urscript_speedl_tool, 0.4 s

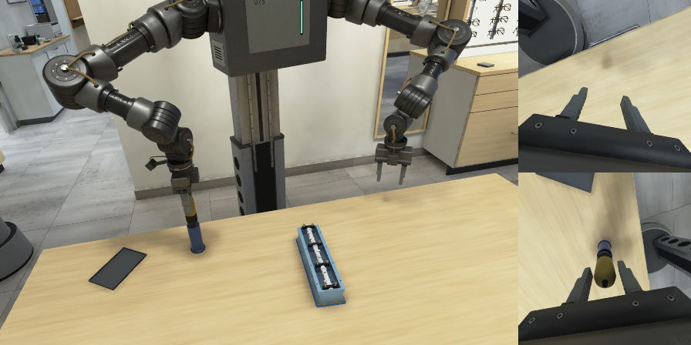R -248 566 805, -1 100 1, -11 -1 99, 46. L 408 628 977, 0 100 0, 92 0 -39, 60. Base. Camera 744, -3 51 86, 100 7 0

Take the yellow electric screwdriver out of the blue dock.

speedl(in_tool([-0.001, 0.002, 0.077, 0.01, 0.00, 0.00]), a=5) # right
rq_move(148) # right
speedl(in_tool([0.000, 0.000, 0.000, 0.00, 0.00, 0.00]), a=5) # left
rq_move(115) # left
set_base([0.000, 0.000, 0.000])
